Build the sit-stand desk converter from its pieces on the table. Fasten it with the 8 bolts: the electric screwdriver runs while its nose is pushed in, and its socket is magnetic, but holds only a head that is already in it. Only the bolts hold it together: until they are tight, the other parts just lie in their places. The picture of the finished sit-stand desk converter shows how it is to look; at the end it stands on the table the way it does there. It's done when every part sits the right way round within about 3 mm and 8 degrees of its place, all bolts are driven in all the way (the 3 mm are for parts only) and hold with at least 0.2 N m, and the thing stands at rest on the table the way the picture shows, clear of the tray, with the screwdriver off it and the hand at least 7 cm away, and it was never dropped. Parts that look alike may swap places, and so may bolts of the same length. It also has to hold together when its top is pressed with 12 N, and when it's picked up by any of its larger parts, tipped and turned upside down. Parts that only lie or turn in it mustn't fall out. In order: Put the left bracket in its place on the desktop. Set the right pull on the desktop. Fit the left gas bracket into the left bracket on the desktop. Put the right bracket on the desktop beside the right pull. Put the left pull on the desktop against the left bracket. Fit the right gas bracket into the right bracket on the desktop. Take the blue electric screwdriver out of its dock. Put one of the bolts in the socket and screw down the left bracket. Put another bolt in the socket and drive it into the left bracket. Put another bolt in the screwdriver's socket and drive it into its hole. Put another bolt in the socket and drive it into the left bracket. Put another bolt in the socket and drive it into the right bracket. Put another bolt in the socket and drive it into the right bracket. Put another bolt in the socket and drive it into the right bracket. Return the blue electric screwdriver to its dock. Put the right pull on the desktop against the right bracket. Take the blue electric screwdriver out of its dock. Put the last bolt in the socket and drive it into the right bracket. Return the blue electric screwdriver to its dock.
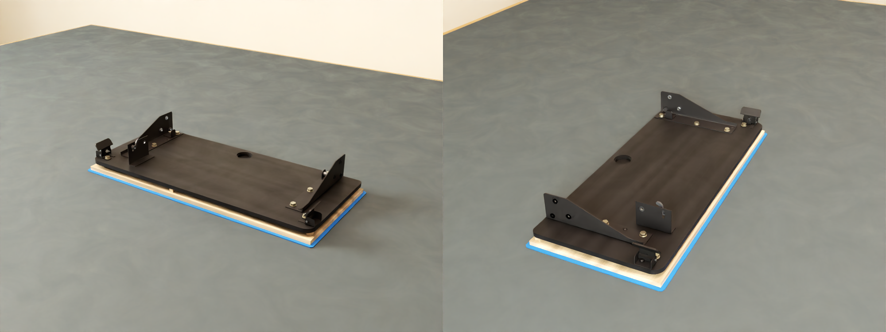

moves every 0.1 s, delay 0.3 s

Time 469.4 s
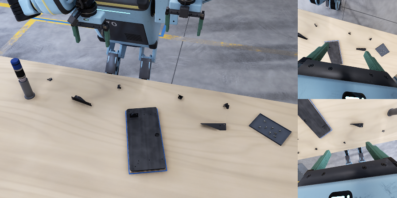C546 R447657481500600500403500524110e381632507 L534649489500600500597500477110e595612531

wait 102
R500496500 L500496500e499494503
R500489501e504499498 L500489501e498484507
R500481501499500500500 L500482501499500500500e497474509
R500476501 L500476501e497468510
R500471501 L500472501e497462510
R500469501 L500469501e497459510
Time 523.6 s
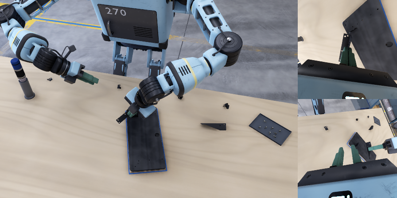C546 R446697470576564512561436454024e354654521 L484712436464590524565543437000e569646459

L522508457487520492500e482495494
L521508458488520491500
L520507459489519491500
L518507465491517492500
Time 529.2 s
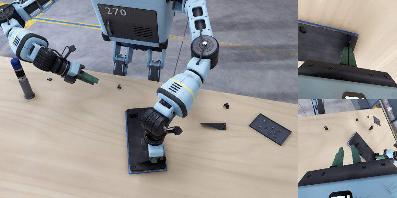C546 R446697470576564512561436454024e354654521 L506727395500600496509496401000e550648455

L499502500e499498499
L500502501
L499501500
hold
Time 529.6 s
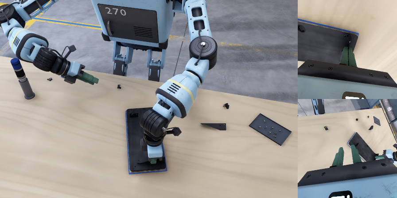C546 R446697470576564512561436454024e354654521 L505728394500600496509496401000e549649455

L499501500
L499502500
L500500500
hold
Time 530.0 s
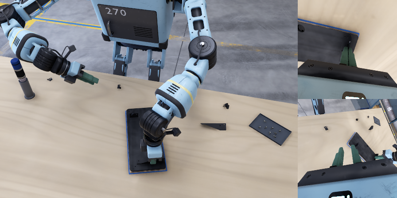C546 R446697470576564512561436454024e354655521 L505729394500600496509496401000e548649455

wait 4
L500500500
hold
hold
L500501499
L500502499
L500503500
L501503500500500500500
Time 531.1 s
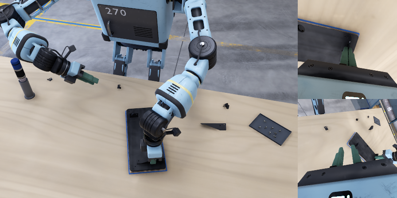C546 R446697470576564512561436454024e354655521 L505729394500600496509496401000e548649455

L501502501
L500502502
L499502502
L498502502
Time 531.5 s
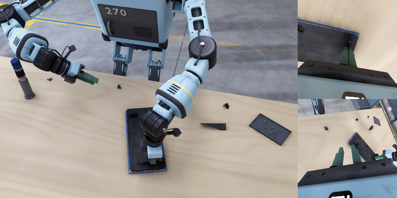C546 R446697470576564512561436454024e354655521 L505729394500600496509496400000e548649455

L497502501
L497502500
L497502499
L498502498
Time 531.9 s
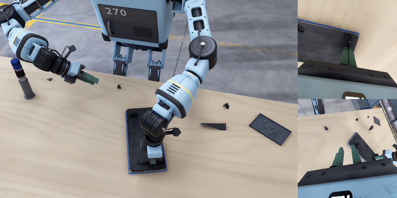C546 R446697470576564512561436454024e354655521 L505729394500600495509495401000e549649455

L499502497
L500502497
L500500499500500500500
hold
